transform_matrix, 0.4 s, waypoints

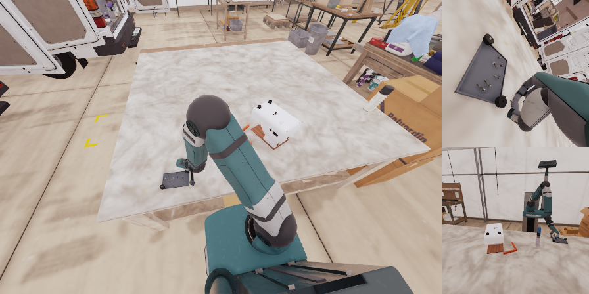R 457 282 40, 31 -16 -94, 50 87 2, 0, tips 18 41 105, 19 54 107, 7 45 63. Base. Camera 13 161 801, 59 -10 -80, -17 -99 0
matrix: -0.809 0.501 0.307 0.457 0.476 0.865 -0.157 0.282 -0.344 0.019 -0.939 0.040; gripper: 0.000; thumb: 0.018 0.041 0.105; index: 0.019 0.054 0.107; middle: 0.007 0.045 0.063
base: 0.000 0.000 0.000

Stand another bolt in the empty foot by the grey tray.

matrix: -0.800 0.314 0.511 0.457 0.277 0.949 -0.151 0.284 -0.533 0.021 -0.846 0.037; thumb: 0.019 0.044 0.104; index: 0.020 0.051 0.105
